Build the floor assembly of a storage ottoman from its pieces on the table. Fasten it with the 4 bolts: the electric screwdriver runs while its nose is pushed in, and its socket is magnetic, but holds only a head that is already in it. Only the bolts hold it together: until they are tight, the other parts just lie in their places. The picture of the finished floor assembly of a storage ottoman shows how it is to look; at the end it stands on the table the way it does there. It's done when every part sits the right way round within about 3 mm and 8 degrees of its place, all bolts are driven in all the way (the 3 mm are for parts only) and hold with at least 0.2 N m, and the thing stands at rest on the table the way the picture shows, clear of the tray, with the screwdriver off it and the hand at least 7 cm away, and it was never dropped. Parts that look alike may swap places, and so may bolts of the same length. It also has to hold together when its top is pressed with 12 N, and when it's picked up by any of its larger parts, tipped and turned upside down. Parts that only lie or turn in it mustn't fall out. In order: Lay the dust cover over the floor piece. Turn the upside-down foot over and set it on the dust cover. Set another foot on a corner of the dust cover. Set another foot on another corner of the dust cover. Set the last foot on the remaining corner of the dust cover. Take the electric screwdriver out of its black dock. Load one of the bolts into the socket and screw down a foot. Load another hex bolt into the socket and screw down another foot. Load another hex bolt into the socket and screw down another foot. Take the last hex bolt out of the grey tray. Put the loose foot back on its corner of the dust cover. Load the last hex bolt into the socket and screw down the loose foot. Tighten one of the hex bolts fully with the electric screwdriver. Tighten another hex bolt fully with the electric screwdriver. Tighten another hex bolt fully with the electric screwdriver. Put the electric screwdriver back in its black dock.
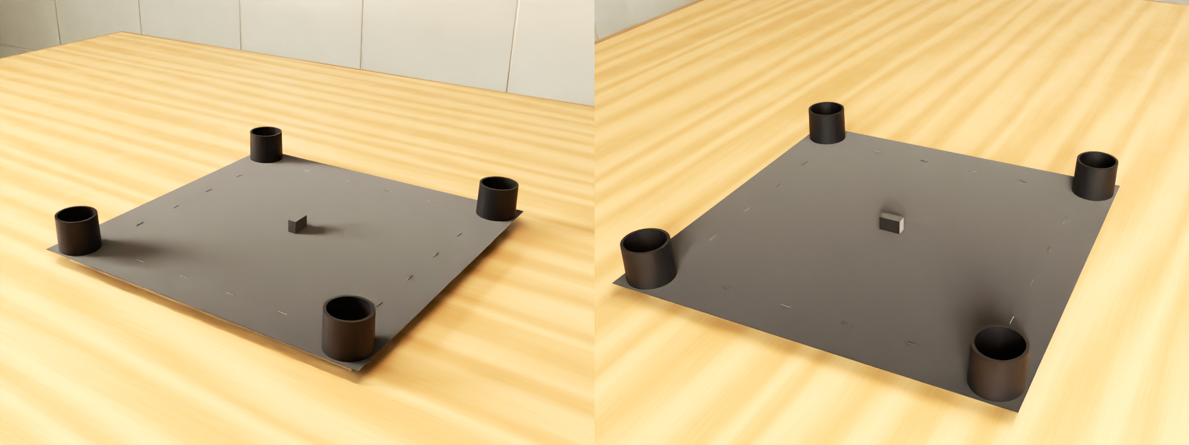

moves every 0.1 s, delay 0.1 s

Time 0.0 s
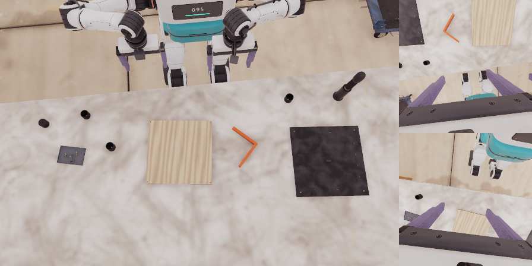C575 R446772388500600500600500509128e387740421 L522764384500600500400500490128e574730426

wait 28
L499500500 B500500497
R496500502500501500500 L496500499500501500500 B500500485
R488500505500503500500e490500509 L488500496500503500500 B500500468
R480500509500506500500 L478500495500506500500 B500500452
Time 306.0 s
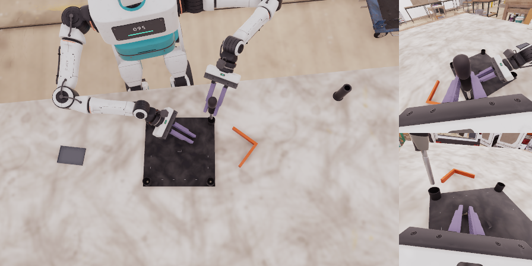C575 R488840335576556468462500408018e363796366 L505796350469557424407500537029e568771462

hold
hold
hold
hold
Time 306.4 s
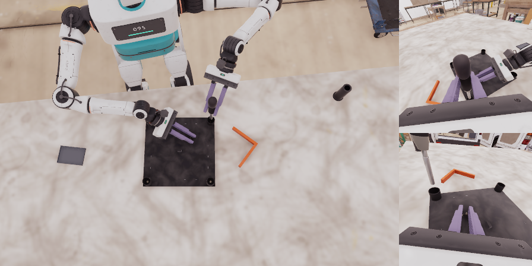C575 R488840335576556468462500408018e363795366 L505796350469557424407500537029e568771462

hold
hold
hold
hold
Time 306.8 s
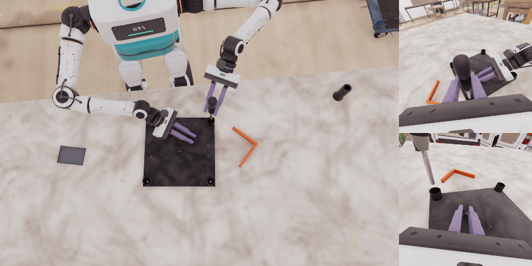C575 R488840335576557468462500408018e363795366 L505796350469557424407500537029e568771462

hold
hold
hold
hold
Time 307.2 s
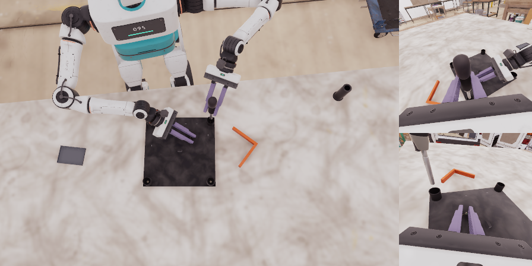C575 R488840335576557468462500408018e363795366 L505796350469557424407500537029e568771462

hold
hold
hold
hold
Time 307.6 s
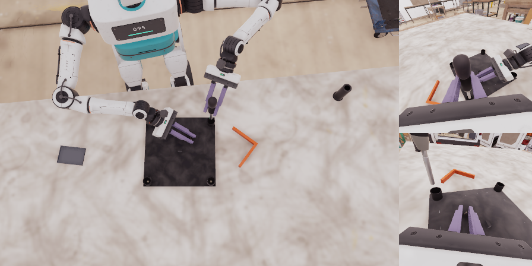C575 R488840335576556468462500408018e362796366 L505796350469557424407500537029e568771462

hold
hold
hold
hold
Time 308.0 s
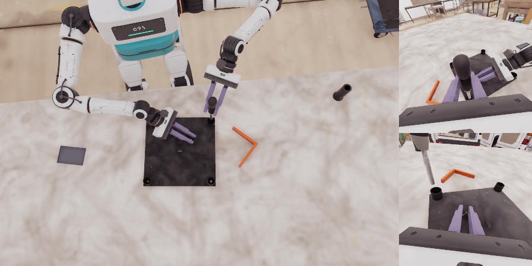C575 R488840335576557468462500408018e363795366 L505796350469557424407500537029e568771462

hold
hold
hold
hold
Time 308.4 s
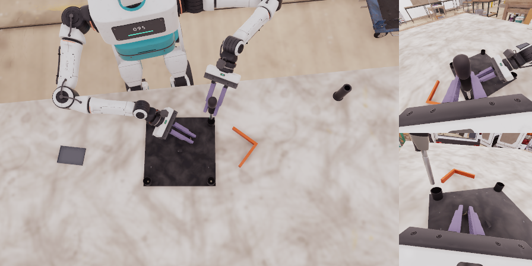C575 R488840335576556468462500408018e363796366 L505796350469557424407500537029e568771462

hold
hold
hold
hold
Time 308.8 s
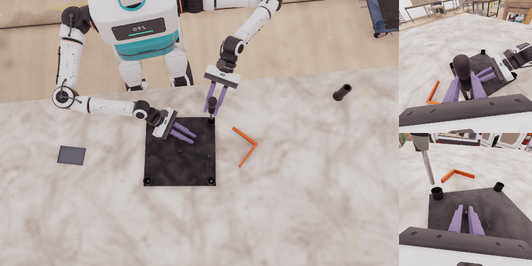C575 R488840335576556468462500408018e363796366 L505796350469557424407500537029e568771462

hold
hold
hold
hold
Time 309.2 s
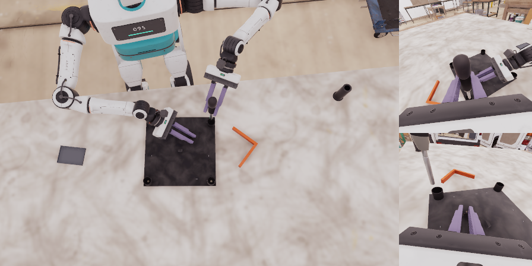C575 R488840335576556468462500408018e363796366 L505796350469557424407500537029e568771462

hold
hold
hold
hold
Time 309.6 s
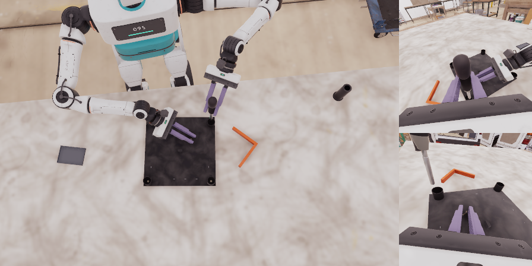C575 R488840335576557468462500408018e363795366 L505796350469557424407500537029e568771462

hold
hold
hold
hold
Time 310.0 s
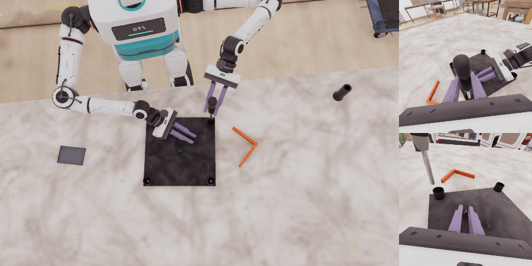C575 R488840335576556468462500408018e363796366 L505796350469557424407500537029e568771462

hold
hold
hold
hold
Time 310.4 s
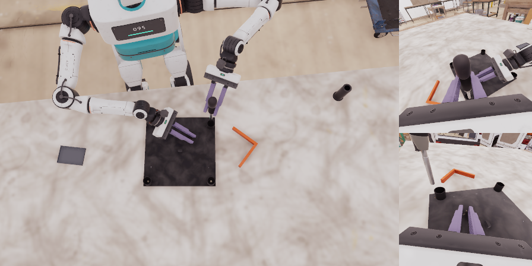C575 R488840335576557468462500408018e363795366 L505796350469557424407500537029e568771462

hold
hold
hold
hold
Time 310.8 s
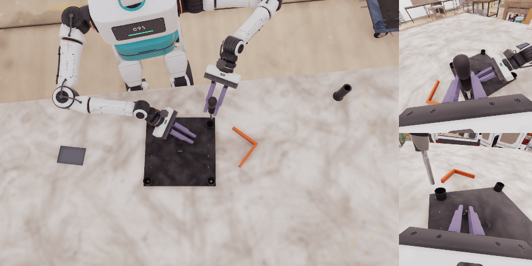C575 R488840335576556468462500408018e363796366 L505796350469557424407500537029e568771462

hold
hold
hold
hold
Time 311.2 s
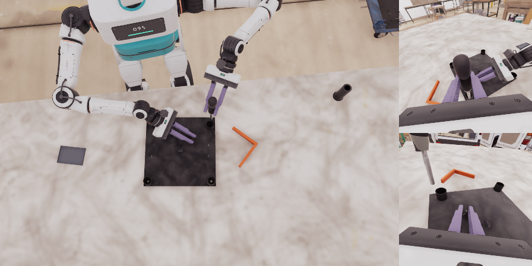C575 R488840335576556468462500408018e363796366 L505796350469557424407500537029e568771462

hold
hold
hold
hold
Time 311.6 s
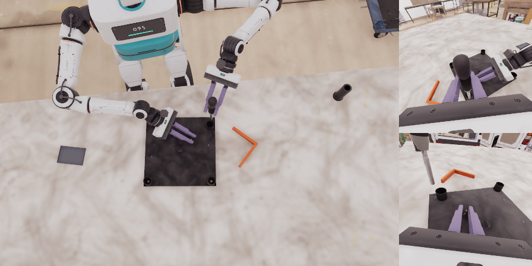C575 R488840335576556468462500408018e363796366 L505796350469557424407500537029e568771462

hold
hold
hold
hold
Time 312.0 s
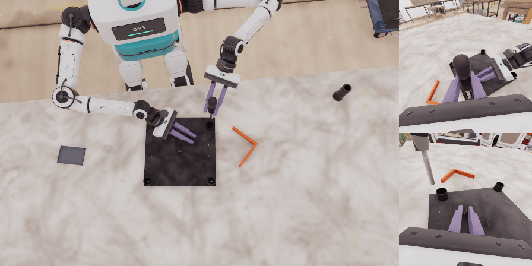C575 R488840335576556468462500408018e363796366 L505796350469557424407500537029e568771462

hold
hold
hold
hold
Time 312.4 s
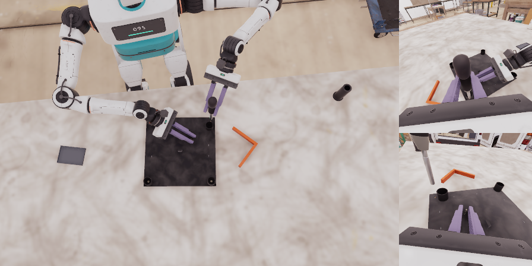C575 R488840335576556468462500408018e363796366 L505796350469557424407500537029e568771462

hold
hold
hold
hold
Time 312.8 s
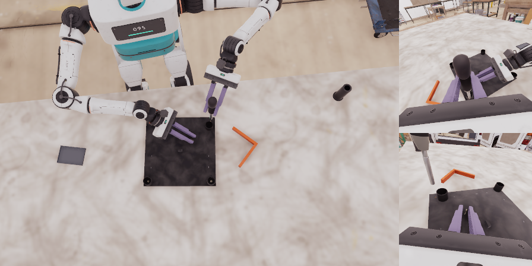C575 R488840335576556468462500408018e363796366 L505796350469557424407500537029e568771462

hold
hold
hold
hold
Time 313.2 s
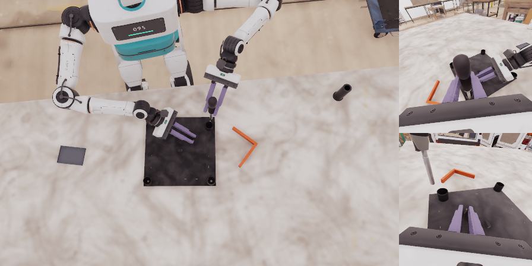C575 R488840335576557468462500408018e363796366 L505796350469557424407500537029e568771462

hold
hold
hold
hold
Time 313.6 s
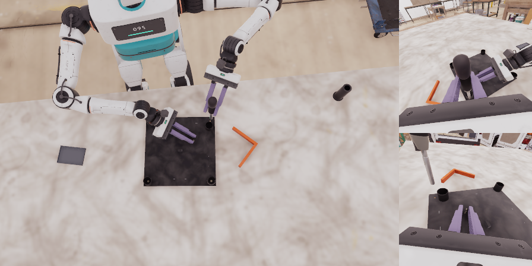C575 R488840335576556468462500408018e363796366 L505796350469557424407500537029e568771462

hold
hold
hold
hold
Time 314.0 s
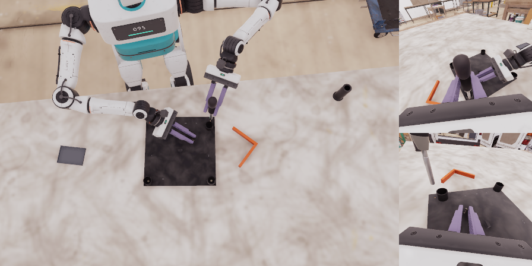C575 R488840335576556468462500408018e363796366 L505796350469557424407500537029e568771462

hold
hold
hold
hold
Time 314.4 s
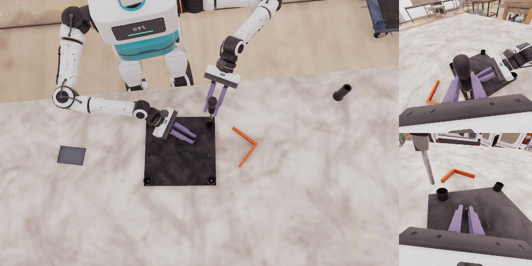C575 R488840335576557468462500408018e363795366 L505796350469557424407500537029e568771462

hold
hold
hold
hold
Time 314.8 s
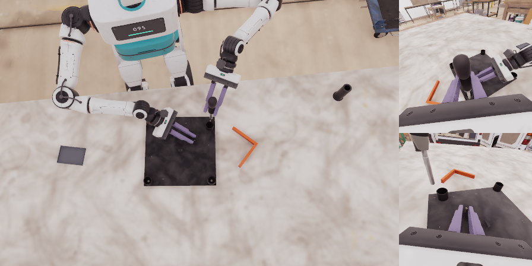C575 R488840335576556468462500408018e363796366 L505796350469557424407500537029e568771462

hold
hold
hold
hold
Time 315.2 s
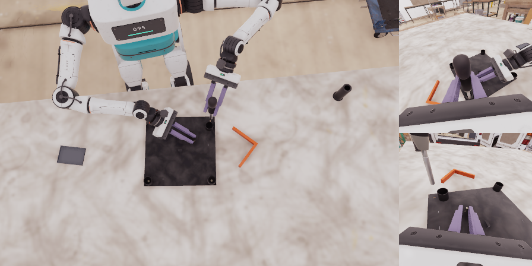C575 R488840335576556468462500408018e363796366 L505796350469557424407500537029e568771462

hold
hold
hold
hold
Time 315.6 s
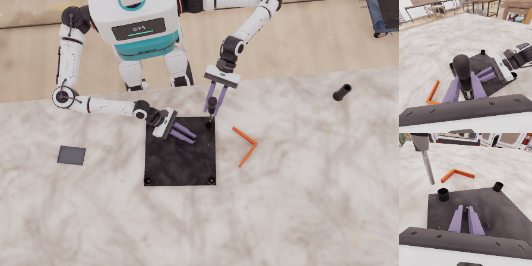C575 R488840335576557468462500408018e363796366 L505796350469557424407500537029e568771462

hold
hold
hold
hold
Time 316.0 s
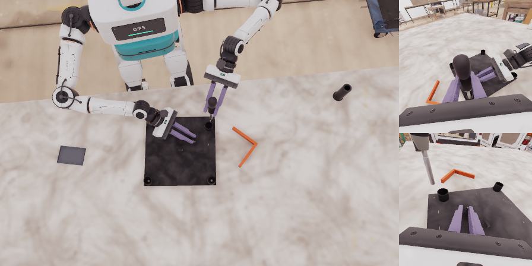C575 R488840335576556468462500408018e363796366 L505796350469557424407500537029e568771462

hold
hold
hold
R499507500
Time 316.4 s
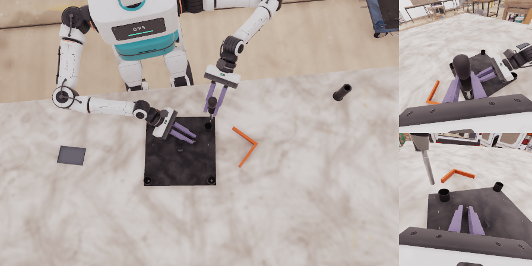C575 R488840335576556468462500408018e363796366 L505796350469557424407500537029e568771462

R499508500
R499510500
R499513500
R498515501501500502500
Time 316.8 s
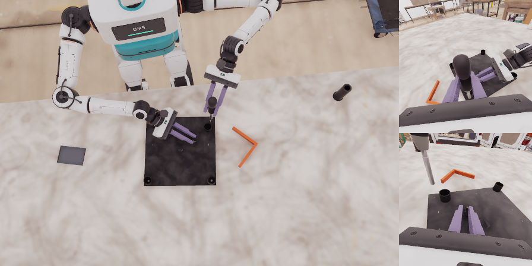C575 R488840335577556468462500408018e363796366 L505796350469557424407500537029e568771462

R497516501
R497517500e502500499
Le500498501
hold
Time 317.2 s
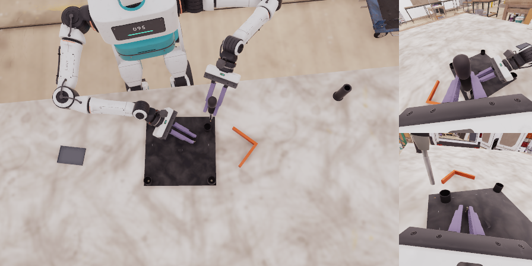C575 R489840335577555468462499407018e363796366 L505796350469557424407500537029e568771462

hold
hold
hold
hold
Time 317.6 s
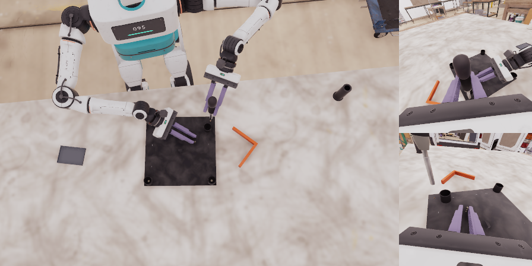C575 R489840335578554468462500407018e362796366 L505795350469557424407500537029e568770462

hold
hold
hold
hold
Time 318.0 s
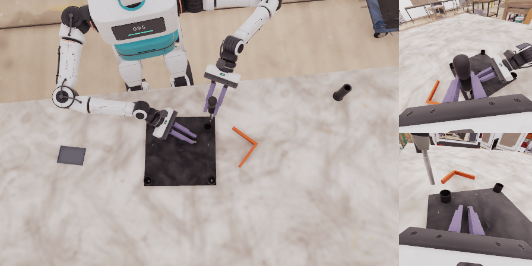C575 R489840335577555468462500407018e363795366 L505795350469557424407500537029e568770462

hold
hold
hold
hold
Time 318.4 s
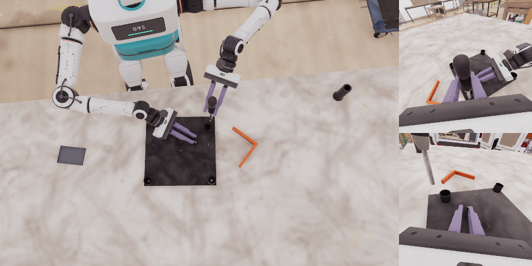C575 R489840335577555468462499407018e363796366 L505795350469557424407500537029e568770462

hold
hold
hold
hold
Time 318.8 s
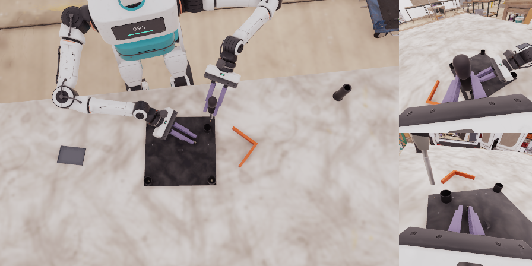C575 R489840335578554468462500407018e363795366 L505795350469557424407500537029e568770462

hold
hold
hold
hold
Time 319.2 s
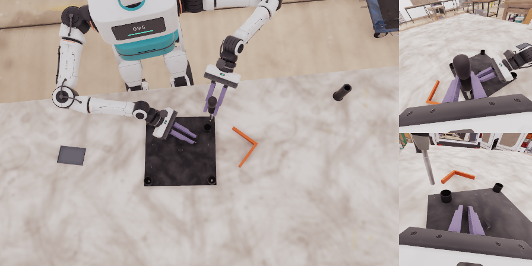C575 R488840335578554468462500407018e362796366 L505795350469557424407500537029e568770462

hold
hold
hold
hold
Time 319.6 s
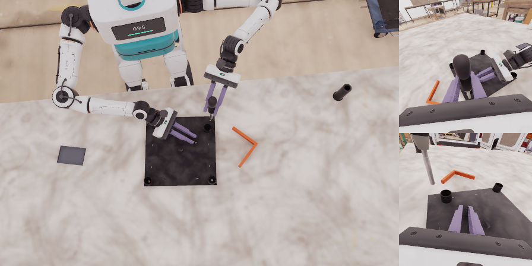C575 R489840335578555468462499407018e363796366 L505795350469557424407500537029e568770462

hold
hold
hold
hold
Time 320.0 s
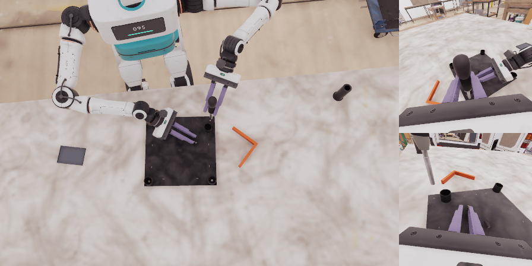C575 R489840335578554468462500407018e362796366 L505795350469557424407500537029e568770462

hold
hold
hold
hold
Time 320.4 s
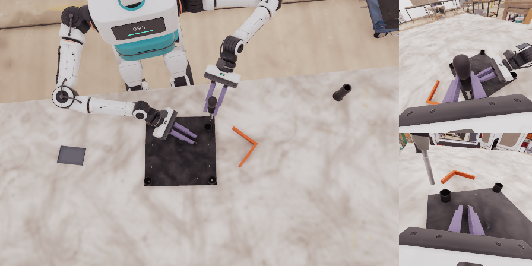C575 R489840335577555468462500407018e363796366 L505795350469557424407500537029e568770462

hold
hold
hold
hold
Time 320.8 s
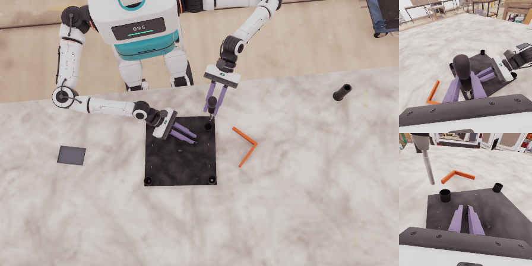C575 R489840335578554468462500407018e362796366 L505795350469557424407500537029e568770462

hold
hold
hold
hold
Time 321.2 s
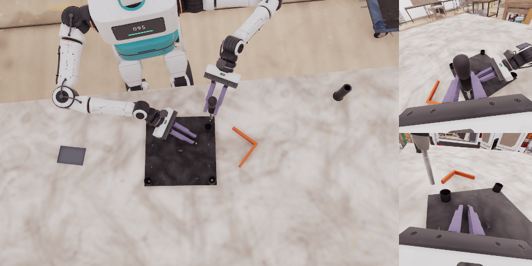C575 R489840335578554468462499407018e362796366 L505795350469557424407500537029e568770462

hold
hold
hold
hold
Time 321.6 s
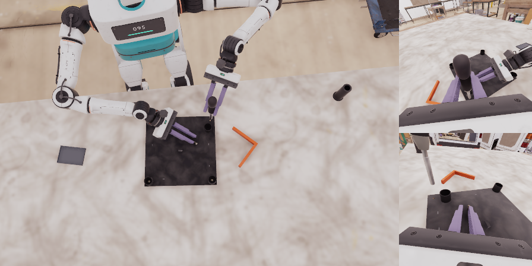C575 R489840335578554468462500407018e362796366 L505795350469557424407500537029e568770462

hold
hold
hold
hold
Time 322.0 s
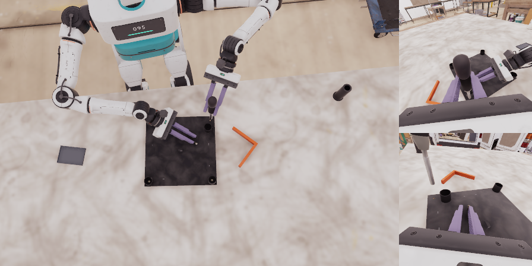C575 R489840335578554468462500407018e362796366 L505795350469557424407500537029e568770462

hold
hold
hold
hold
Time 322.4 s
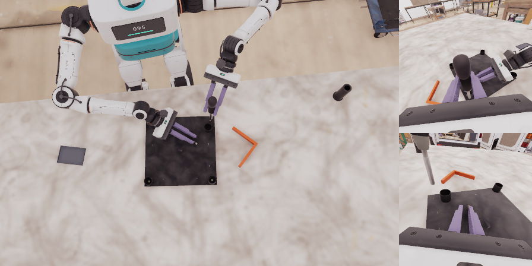C575 R489840335578554468462500407018e362796366 L505795350469557424407500537029e568770462

hold
hold
hold
hold
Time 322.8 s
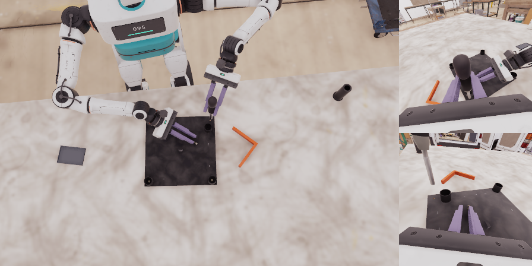C575 R489840335578554468462500407018e362796366 L505795350469557424407500537029e568770462

hold
hold
hold
hold
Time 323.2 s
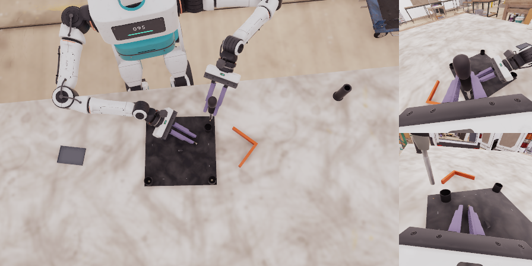C575 R489840335578554468462500407018e362796366 L505795350469557424407500537029e568770462

hold
hold
hold
hold
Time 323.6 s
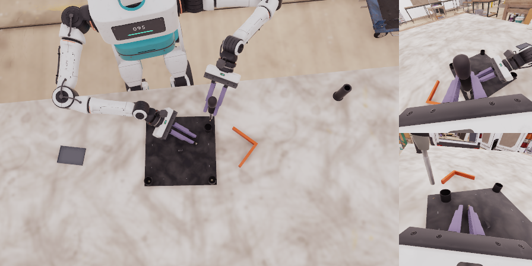C575 R489840335578554468462500407018e362796366 L505795350469557424407500537029e568770462

hold
hold
hold
hold
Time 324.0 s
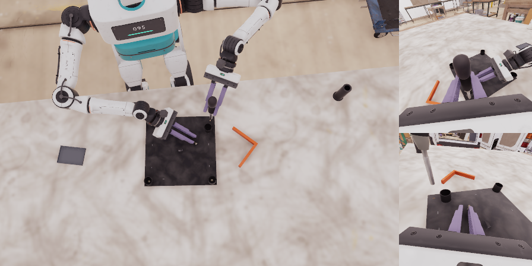C575 R489840335578554468462500407018e362796366 L505795350469557424407500537029e568770462

hold
hold
hold
hold
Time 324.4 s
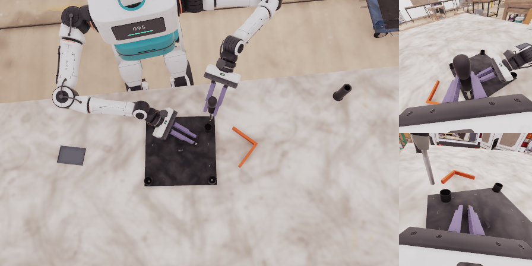C575 R489840335578555468462500407018e362796366 L505795350469557424407500537029e568770462

hold
hold
hold
hold
